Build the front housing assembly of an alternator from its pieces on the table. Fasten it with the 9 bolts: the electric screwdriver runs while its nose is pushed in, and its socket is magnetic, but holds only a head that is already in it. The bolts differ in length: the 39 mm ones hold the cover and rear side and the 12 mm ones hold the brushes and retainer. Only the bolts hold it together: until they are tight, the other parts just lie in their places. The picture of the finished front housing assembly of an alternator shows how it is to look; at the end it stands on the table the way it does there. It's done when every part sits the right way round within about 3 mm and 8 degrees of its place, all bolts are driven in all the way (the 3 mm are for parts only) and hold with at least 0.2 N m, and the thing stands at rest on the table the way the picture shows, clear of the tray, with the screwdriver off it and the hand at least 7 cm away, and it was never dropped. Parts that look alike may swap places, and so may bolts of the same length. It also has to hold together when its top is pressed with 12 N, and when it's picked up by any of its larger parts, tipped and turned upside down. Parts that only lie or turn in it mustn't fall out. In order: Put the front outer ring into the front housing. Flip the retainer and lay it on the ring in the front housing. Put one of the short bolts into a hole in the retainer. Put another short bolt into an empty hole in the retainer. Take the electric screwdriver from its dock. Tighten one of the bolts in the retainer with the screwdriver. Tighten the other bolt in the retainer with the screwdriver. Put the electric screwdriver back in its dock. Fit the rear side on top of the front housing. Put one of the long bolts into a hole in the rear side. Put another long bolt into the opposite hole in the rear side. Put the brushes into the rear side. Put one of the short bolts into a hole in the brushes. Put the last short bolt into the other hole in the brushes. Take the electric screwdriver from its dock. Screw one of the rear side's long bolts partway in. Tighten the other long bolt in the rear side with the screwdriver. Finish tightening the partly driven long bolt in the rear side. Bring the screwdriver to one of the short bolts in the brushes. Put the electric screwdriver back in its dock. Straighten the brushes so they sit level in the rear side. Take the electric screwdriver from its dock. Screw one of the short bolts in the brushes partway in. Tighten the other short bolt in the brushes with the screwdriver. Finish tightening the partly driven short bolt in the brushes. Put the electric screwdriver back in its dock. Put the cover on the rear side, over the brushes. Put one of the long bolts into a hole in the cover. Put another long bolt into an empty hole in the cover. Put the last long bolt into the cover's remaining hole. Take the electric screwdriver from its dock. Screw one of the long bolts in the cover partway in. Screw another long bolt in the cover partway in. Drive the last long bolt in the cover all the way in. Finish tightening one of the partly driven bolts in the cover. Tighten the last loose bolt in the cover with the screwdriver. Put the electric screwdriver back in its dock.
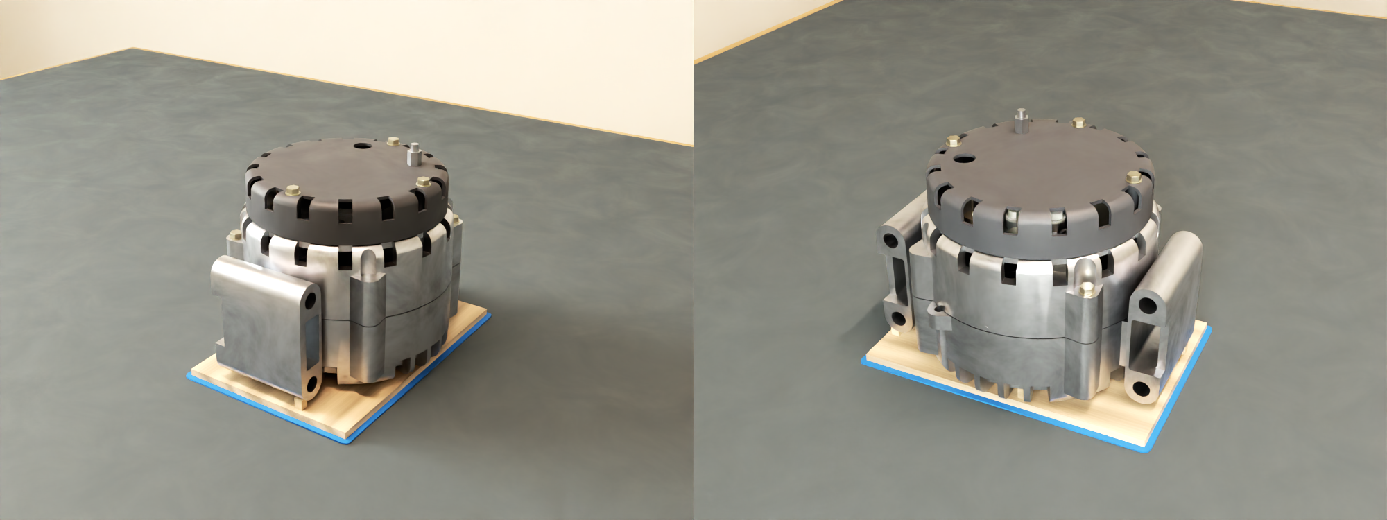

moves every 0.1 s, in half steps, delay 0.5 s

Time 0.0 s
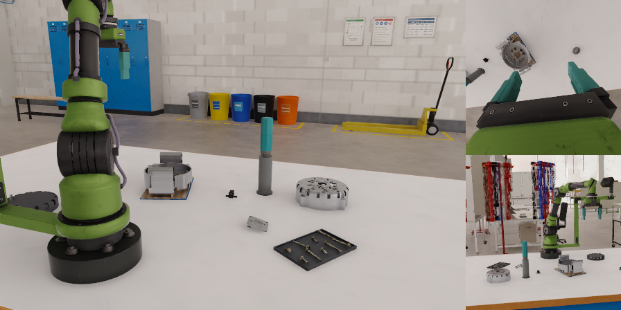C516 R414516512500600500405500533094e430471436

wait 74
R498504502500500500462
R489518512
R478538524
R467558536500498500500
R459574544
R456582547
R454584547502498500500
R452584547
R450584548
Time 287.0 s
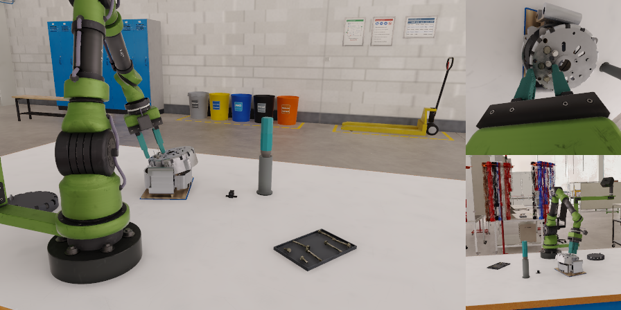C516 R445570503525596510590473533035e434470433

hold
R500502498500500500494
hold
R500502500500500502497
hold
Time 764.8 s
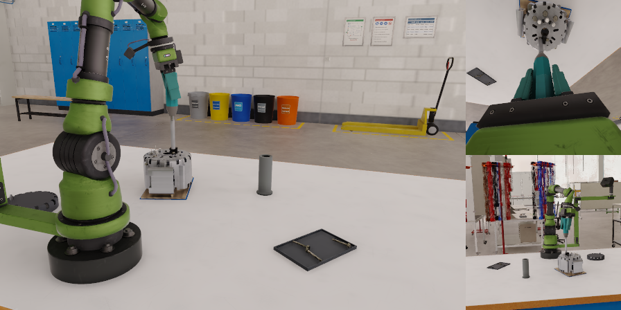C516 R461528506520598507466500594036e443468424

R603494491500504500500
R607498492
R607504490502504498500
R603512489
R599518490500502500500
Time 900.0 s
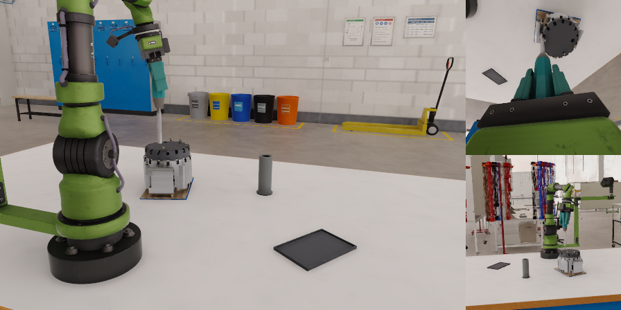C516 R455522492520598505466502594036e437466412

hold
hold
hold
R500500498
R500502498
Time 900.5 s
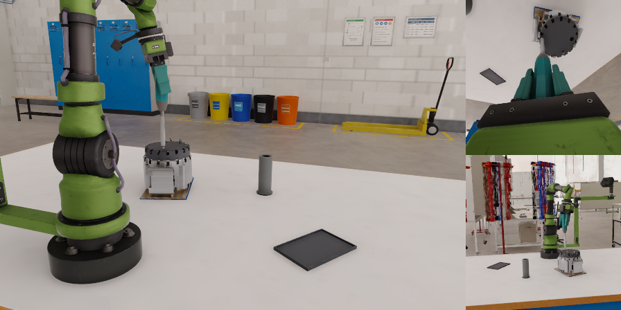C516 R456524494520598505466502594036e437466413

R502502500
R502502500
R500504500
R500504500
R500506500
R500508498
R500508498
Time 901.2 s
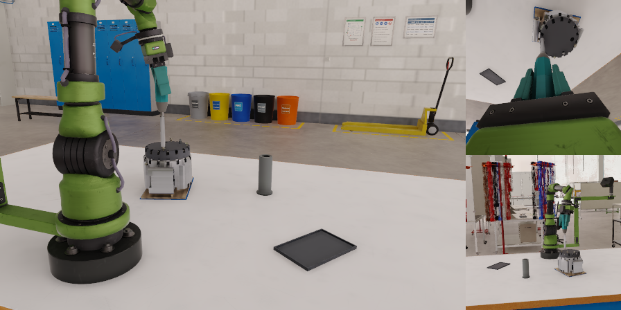C516 R457525494520598505466502594036e437466413

hold
hold
hold
hold
hold
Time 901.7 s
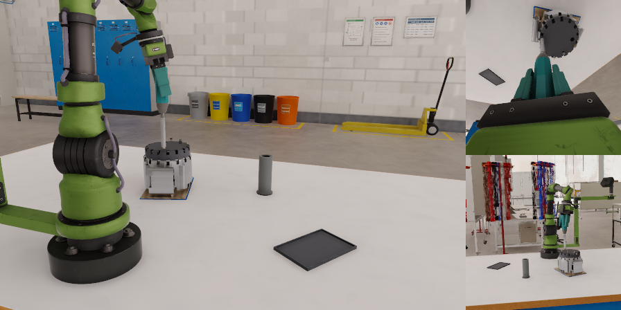C516 R457526494520598506466501594036e437466413

hold
R500504500
R500506500
R500510500
R500512500
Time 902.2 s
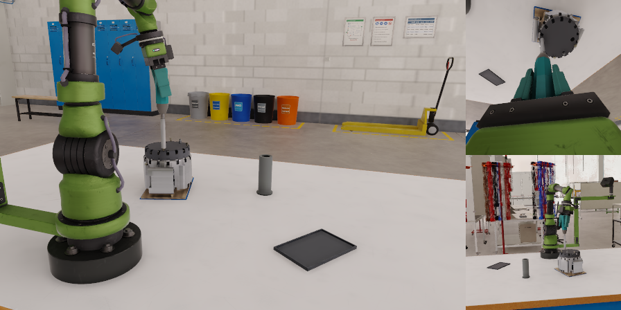C516 R457526493520598506466502594036e437466413

R500510500
hold
hold
hold
hold
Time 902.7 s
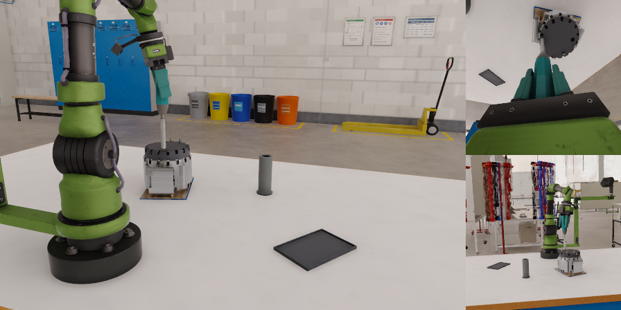C516 R457527493520598506466502594036e437466413

hold
hold
hold
hold
hold
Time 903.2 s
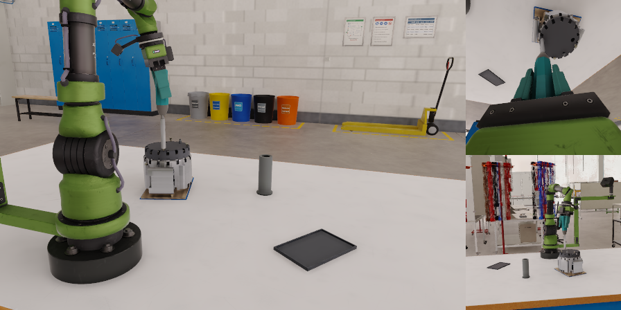C516 R457527494520598506466502594036e437466413

hold
hold
R500502498
R500498498
hold
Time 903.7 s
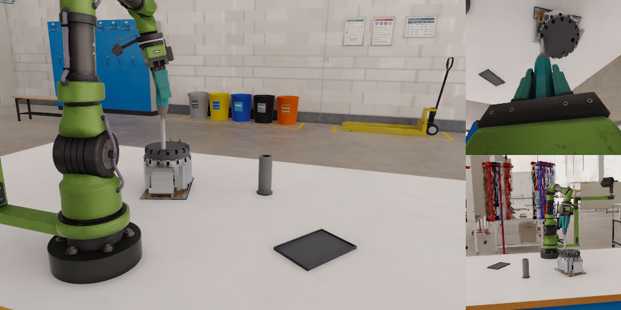C516 R457527494520598506466502594036e437466413

hold
hold
hold
hold
hold
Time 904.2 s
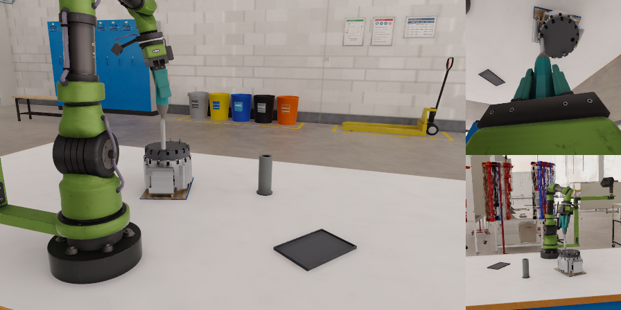C516 R457527493520598506466501594036e437466413

hold
hold
hold
hold
hold
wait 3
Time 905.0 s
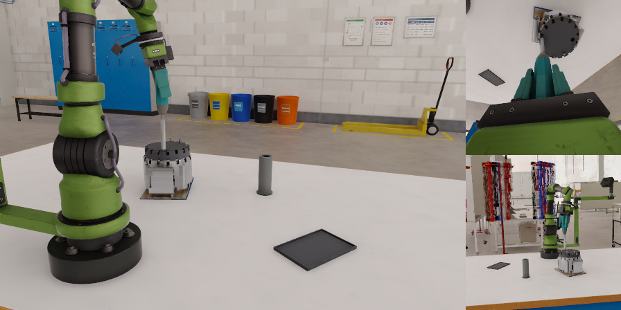C516 R457527493520598506466501594036e437466413

hold
hold
hold
hold
hold
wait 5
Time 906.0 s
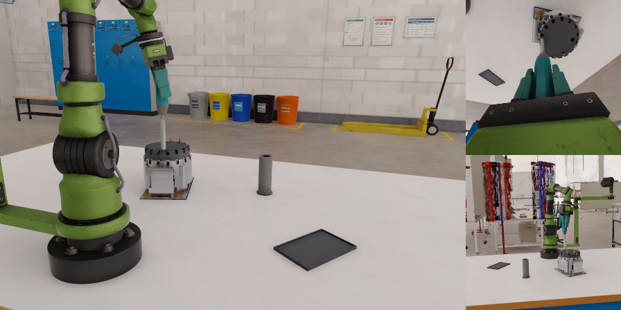C516 R457527493520598506466501594036e437466413

hold
hold
hold
hold
R500496500
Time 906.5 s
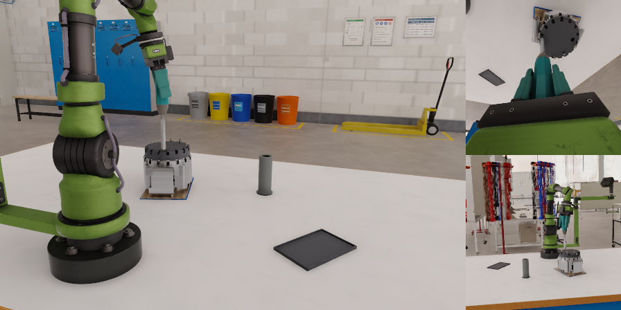C516 R457527493520598506466501594036e437466413

R500480500
R503464505
R513464513
R528476523
R542488532
R543496536
R535502528
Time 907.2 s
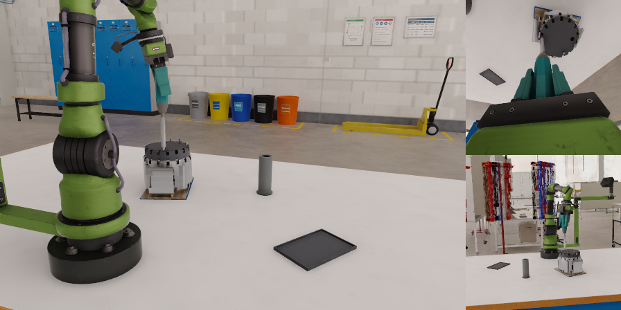C516 R457524493520598505466502594036e437466413

R523504517
hold
R502500502
R500498500
hold
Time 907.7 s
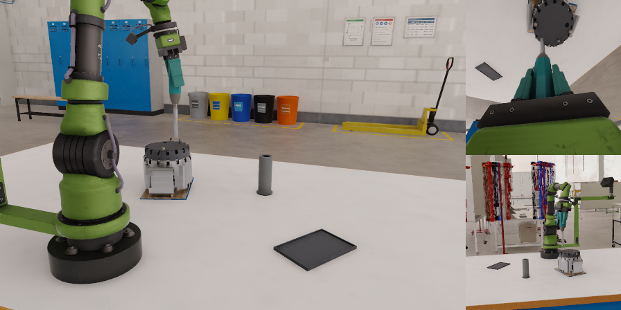C516 R465520501520598505466502594036e439467421

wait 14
R503500505
R511502517
R515506524
R515510522
R511510517
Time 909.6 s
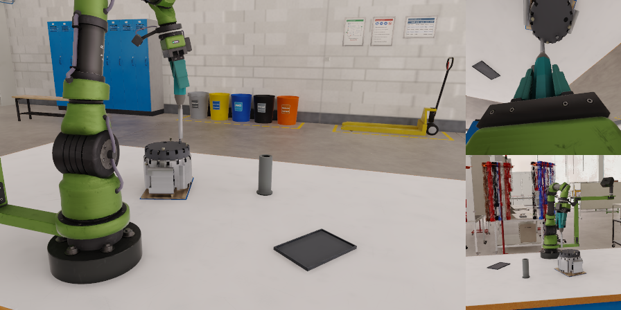C516 R468521502520598505466502594036e440467423

R505510507
R502508502
R500504500
hold
hold
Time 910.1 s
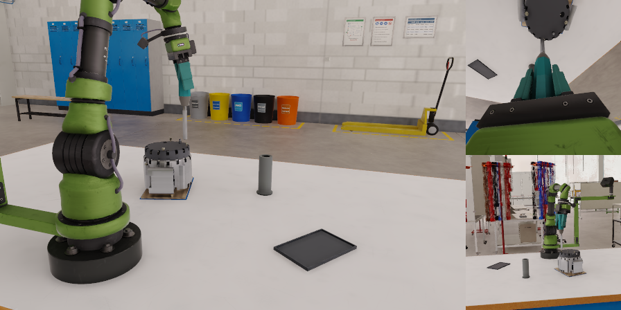C516 R471523507520598505466502594036e441468428

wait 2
R500500500
hold
R500502500
R500502500
R500504498
R500504498
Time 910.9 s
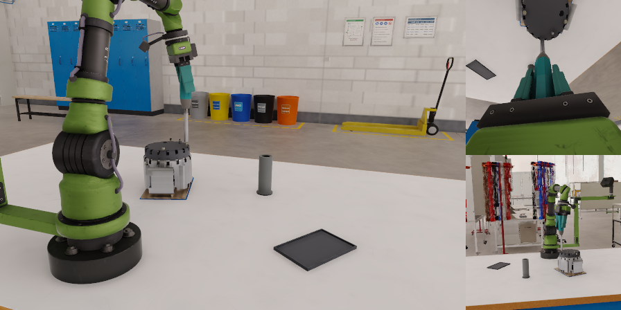C516 R471525508520598505466502594036e442469429

R500504500
R500508500
hold
hold
hold
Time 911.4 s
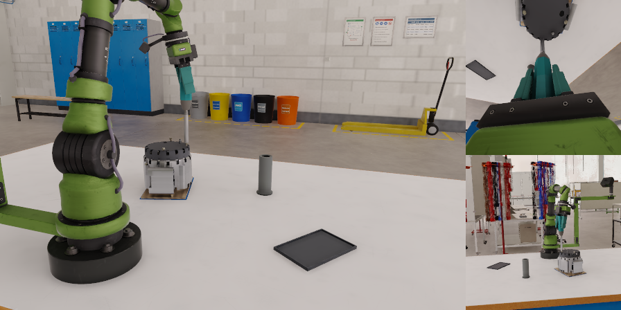C516 R471525507520598506466502594036e442469429

hold
hold
hold
hold
hold
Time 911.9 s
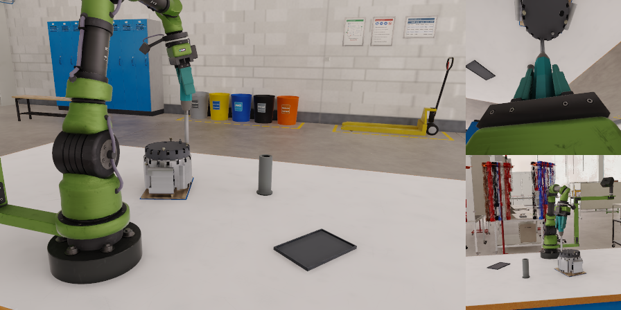C516 R471526508520598506466501594036e442469428

R498500500
R498494500
R500492500
R502488500
hold
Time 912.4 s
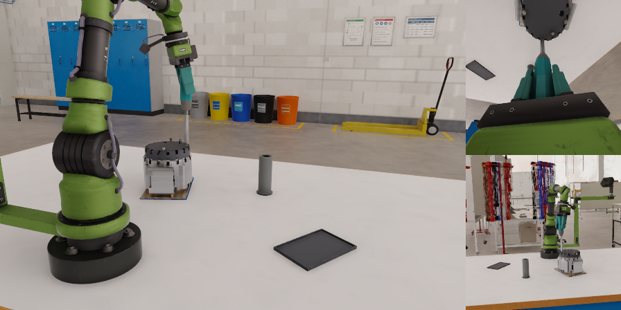C516 R471526508520598506466501594036e442469428

hold
hold
hold
hold
hold
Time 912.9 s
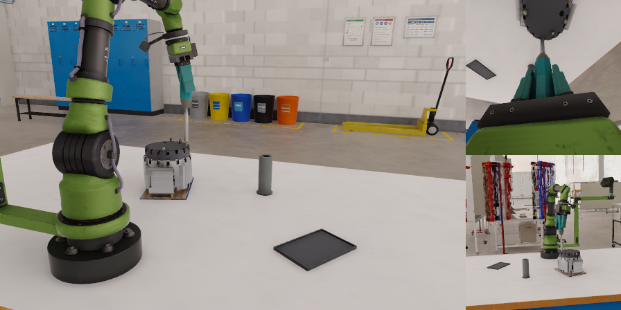C516 R471524508520598505466502594036e442469429

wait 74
R500500500
R498502502
hold
R500500500
hold
hold
hold
R498498500
R498500500
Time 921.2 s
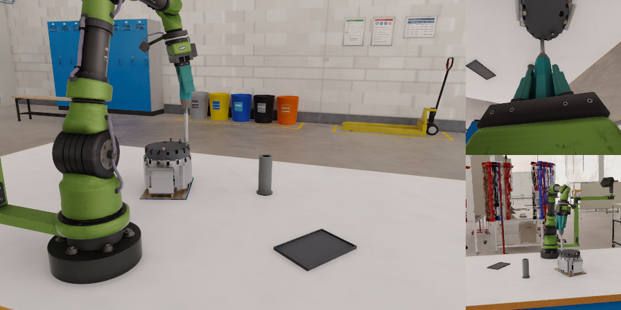C516 R471525508520598505466502594036e442469429

hold
R500502502
R500502502
R498502500
R498502500
R500504502
hold
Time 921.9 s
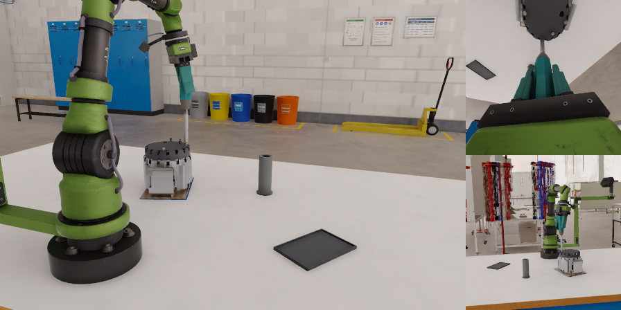C516 R471525508520598505466502594036e442469429

R500504500
hold
hold
hold
hold
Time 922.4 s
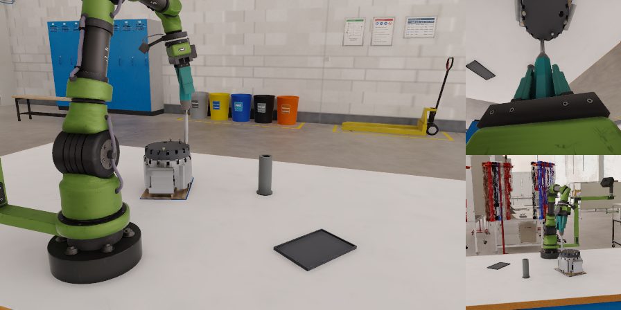C516 R471525508520598505466502594036e442469429

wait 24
R500500500
R500498500
R500494500
R500492498
R502494492
R503496486
R504498482
R502498484
